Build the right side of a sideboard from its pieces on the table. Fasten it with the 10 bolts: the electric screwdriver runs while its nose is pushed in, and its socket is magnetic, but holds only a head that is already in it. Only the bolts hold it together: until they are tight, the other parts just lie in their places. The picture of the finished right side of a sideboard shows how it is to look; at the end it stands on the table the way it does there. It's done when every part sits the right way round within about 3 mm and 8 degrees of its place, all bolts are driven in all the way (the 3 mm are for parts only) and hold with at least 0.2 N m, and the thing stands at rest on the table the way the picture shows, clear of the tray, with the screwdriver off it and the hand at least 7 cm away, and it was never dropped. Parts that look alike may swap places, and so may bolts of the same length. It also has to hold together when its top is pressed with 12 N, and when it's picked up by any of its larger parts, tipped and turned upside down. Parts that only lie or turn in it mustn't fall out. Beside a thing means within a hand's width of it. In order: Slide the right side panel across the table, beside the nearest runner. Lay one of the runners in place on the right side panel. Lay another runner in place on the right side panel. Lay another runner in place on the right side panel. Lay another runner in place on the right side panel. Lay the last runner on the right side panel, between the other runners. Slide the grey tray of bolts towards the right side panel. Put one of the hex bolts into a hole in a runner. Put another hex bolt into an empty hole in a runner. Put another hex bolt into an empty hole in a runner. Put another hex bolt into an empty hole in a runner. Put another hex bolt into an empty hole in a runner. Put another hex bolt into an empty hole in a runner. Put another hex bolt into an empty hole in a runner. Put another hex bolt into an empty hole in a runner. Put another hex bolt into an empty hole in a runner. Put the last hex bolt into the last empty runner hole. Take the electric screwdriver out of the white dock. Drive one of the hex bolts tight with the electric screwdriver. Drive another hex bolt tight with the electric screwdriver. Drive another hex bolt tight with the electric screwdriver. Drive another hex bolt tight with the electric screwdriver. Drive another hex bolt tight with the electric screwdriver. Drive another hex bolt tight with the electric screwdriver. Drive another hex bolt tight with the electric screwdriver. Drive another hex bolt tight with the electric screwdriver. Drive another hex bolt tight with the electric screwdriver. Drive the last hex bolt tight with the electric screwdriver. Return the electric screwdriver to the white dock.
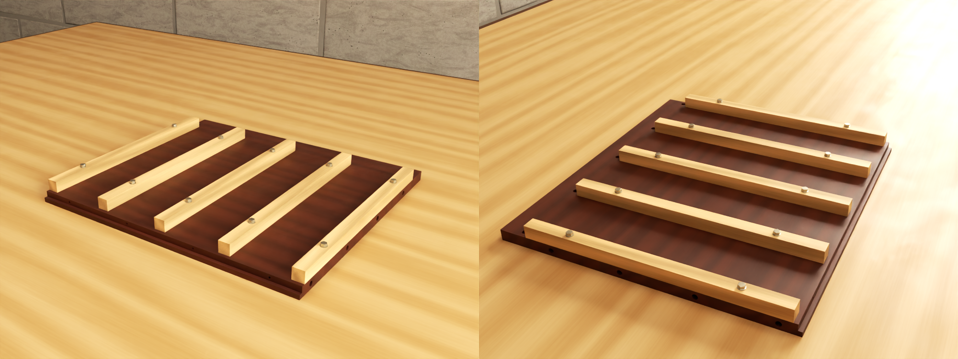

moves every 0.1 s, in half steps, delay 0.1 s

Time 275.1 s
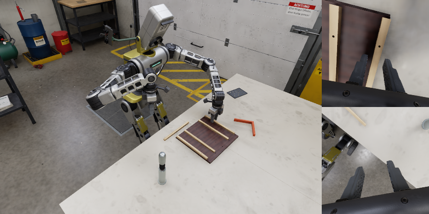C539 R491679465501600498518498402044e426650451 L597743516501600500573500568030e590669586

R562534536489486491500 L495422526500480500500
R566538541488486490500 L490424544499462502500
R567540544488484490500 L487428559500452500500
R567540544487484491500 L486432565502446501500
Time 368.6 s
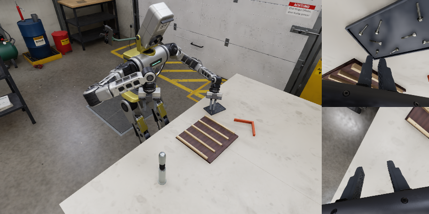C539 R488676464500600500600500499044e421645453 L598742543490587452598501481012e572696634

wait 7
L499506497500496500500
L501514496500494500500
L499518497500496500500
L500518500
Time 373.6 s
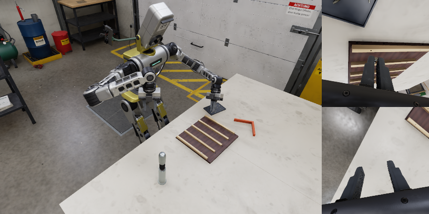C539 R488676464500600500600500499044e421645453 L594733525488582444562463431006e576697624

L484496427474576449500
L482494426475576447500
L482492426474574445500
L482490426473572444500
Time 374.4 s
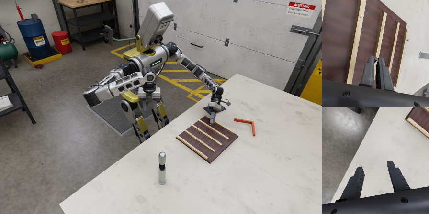C539 R488676464500600500600500499044e421645453 L586730492481570432435439455006e578698601

L482492426470564437500
L484494427468562436500
L486500433468560436500
L488508442469556439500
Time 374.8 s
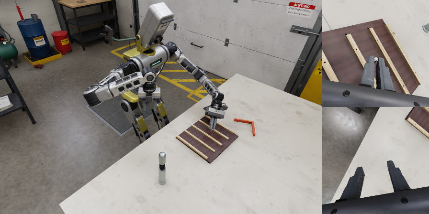C539 R488676464500600500600500499044e421645453 L583729476478564426404475507006e576696587

L487518451477540456500
L487530458488520478500
L491534470495506489500
L495530482
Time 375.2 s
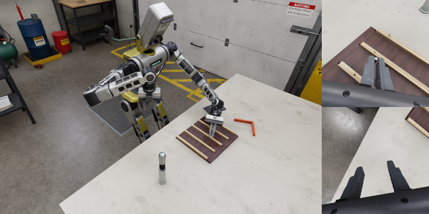C539 R488676464500600500600500499044e421645453 L580734465476560424406504533006e571696575

L497518493
L498506499
L500502500
hold
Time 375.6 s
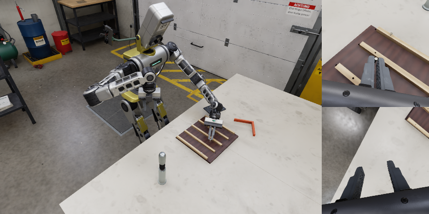C539 R488676464500600500600500499044e421645453 L580737464476560423406505533006e570696574

hold
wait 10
L499500497502502501500
L496500488501502503500
L492502476501500506500
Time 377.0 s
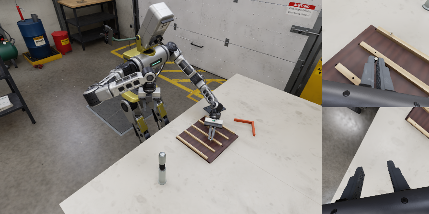C539 R488676464500600500600500499044e421645453 L580737464476560424406504533006e570696573

L487504465503498507500
L487508465
L492514476501500503500
L498514489
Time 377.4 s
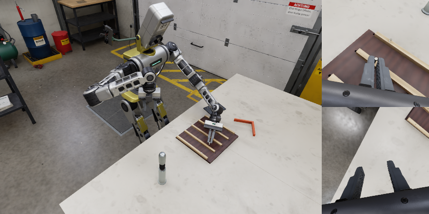C539 R488676464500600500600500499044e421645453 L577738457473560425406500533006e566693565

R500500500
hold
L500500500
hold
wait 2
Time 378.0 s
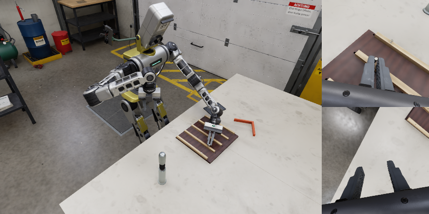C539 R488676464500600500600500499044e421645453 L577740456473560425406500534006e564692562

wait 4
L503502499
L503504499
L500504500501498498500
L499504502
L499504502
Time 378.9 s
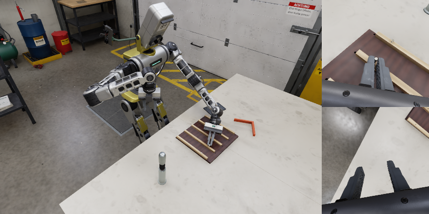C539 R488676464500600500600500499044e421645453 L577740456474560425406500533006e564692562

L498504499
L498504499
L500504500
L502504501
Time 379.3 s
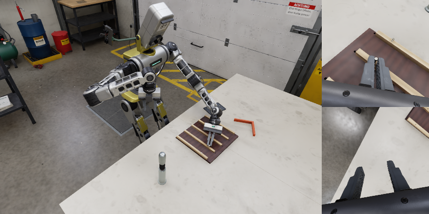C539 R488676464500600500600500499044e421645453 L577741456474560425406500533006e563692562

L500504500
L500502500
hold
hold
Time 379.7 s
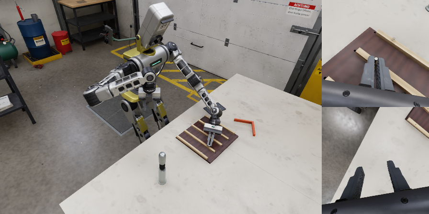C539 R488676464500600500600500499044e421645453 L577742456474560425405500533006e563692561

hold
hold
hold
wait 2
L500500500500500500514
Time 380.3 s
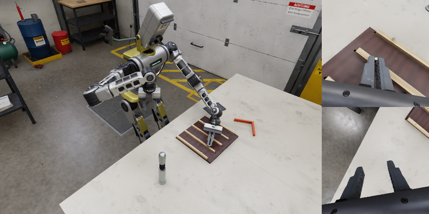C539 R488676464500600500600500499044e421645453 L577742456474560425405500533006e563692561

L500500500500500500508
hold
hold
hold
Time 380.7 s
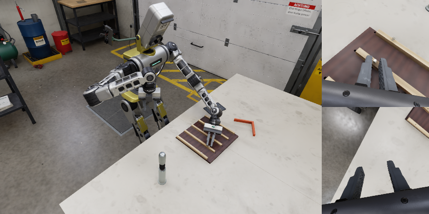C539 R488676464500600500600500499044e421645453 L577742456474560425405500533014e563692561

hold
L500496500
hold
hold
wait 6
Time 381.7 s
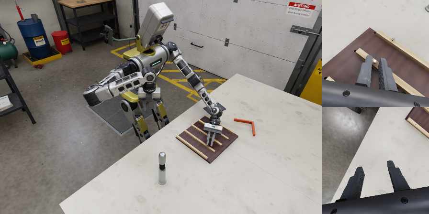C539 R488676464500600500600500499044e421645453 L577741456474560425405500533014e563692562

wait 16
L502490501
L502474504
L505460515503496507503
L510452533510488518500
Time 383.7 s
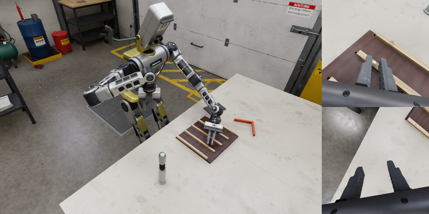C539 R488676464500600500600500499044e421645453 L577736457474560425405498531017e567692565

L519460555518474534495
L524480576531458551500
L527498590537448563500
L531502595539444564500e528510574
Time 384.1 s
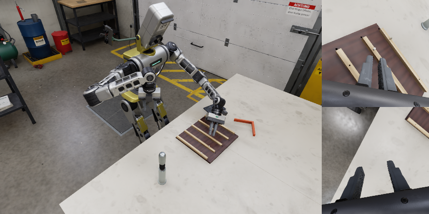C539 R488676464500600500600500499044e421645453 L582731470474565429406468505012e574693576

L534500594539440561500
L532498593539438561500
L532500593540438560500
L534502594539436557500
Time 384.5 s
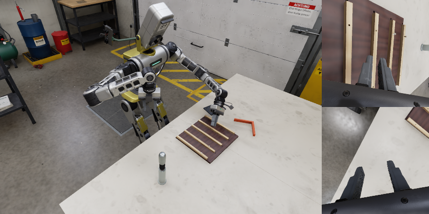C539 R488676464500600500600500499044e421645453 L588731491473572436439436454012e579694592

L536502594537434556500
L536500594539432554500
L534498594540430553500
L531500595539430550500
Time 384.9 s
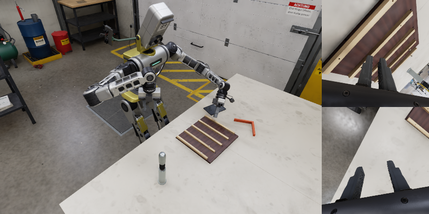C539 R488676464500600500600500499044e421645453 L596731512473578444499442419012e582692607

L532500593538428547500
L534500594540428545500
L531502588538428544500
L528512578536426540500
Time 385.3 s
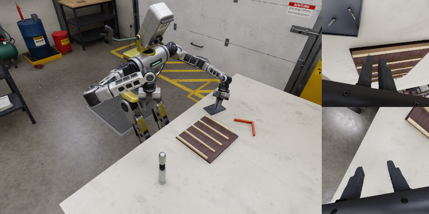C539 R488676464500600500600500499044e421645453 L603731533474584452560475424012e583687621

L520526561529442529500
L513538542518468517500
L508544524507488507500
L505540511
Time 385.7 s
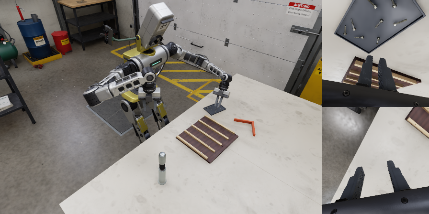C539 R488676464500600500600500499044e421645453 L607738545474587458586501448012e582686628

L501528503500500500500
hold
L500502500
hold
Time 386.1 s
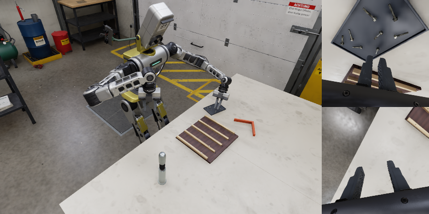C539 R488676464500600500600500499044e421645453 L607742545473587458586501448012e581687628

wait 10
L500504500500498500500
L501516498500496500500
L499522497500494500500
L498522499
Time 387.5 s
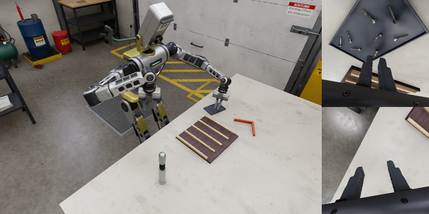C539 R488676464500600500600500499044e421645453 L607744545475587457587501451012e581688628

L500518500
L500512500
L500508500
L500508500
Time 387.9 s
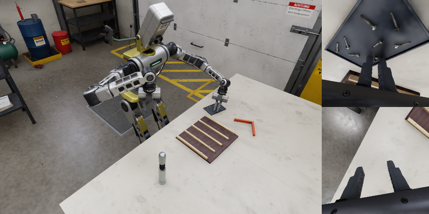C539 R488676464500600500600500499044e421645453 L607747545475587457587501451012e580689628

L500506500
hold
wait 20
L500504500500500500488
hold
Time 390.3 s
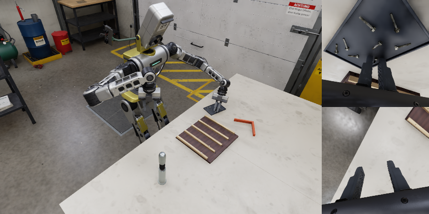C539 R488676464500600500600500499044e421645453 L607748545475587457587501451012e580689628

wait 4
L497498501
L497482501
L499462497500502500500
L495442485496508495500
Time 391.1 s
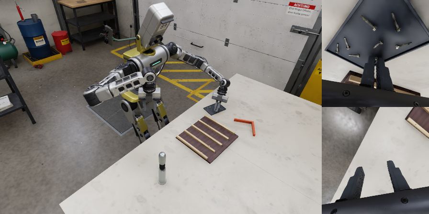C539 R488676464500600500600500499044e421645453 L606746545475587457587501451006e581689628

L491438470490518486500
L486454452478542468500
L483472436468562455500
L481486427466570446500
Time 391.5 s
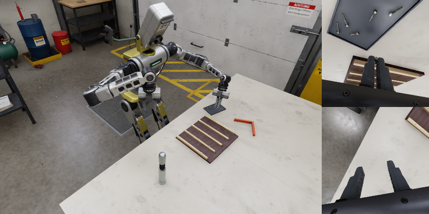C539 R488676464500600500600500499044e421645453 L605735539478586454577486438006e582686627

L480492425466568442500
L480492422469566439500
L478492421470566437500
L476492420472566434500
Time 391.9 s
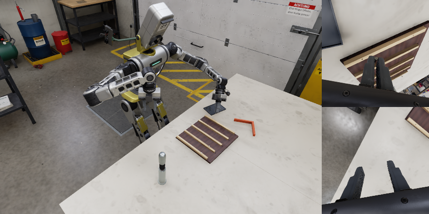C539 R488676464500600500600500499044e421645453 L600732520488580441513443419006e582690619

L475492419476562431500
L477490418477560430500
L481492420478560428500
L481494423482556426500
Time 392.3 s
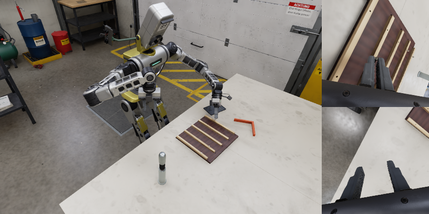C539 R488676464500600500600500499044e421645453 L595730502497572431446441440006e582693609

L480496425484554422500
L480498429487552422500
L484506437489544430500
L489518445493530452500
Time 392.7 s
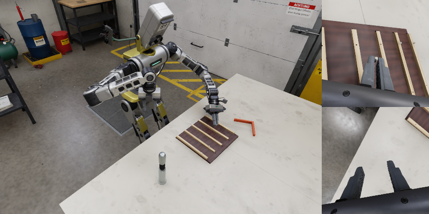C539 R488676464500600500600500499044e421645453 L592730487506565424407476472006e581693601

L494530455498514474500
L498532470
L499528483498500499500
L500516493
